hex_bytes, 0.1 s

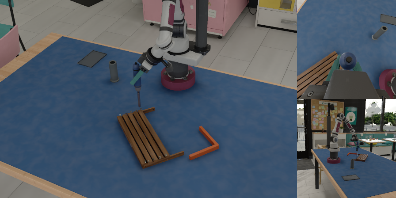R -110 940 1346, -54 82 20, 35 0 94, 30. Camera 1130, -3 61 79, 100 6 0

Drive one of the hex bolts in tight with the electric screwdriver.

7FF802806800800800FE5
